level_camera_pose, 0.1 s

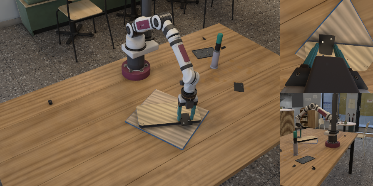R 211 997 974, 0 100 1, -99 0 -12, 51. Camera 1045, 0 65 76, 100 0 0
R553749494500600501401500488051

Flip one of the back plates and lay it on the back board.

R553750493500600501401500488041
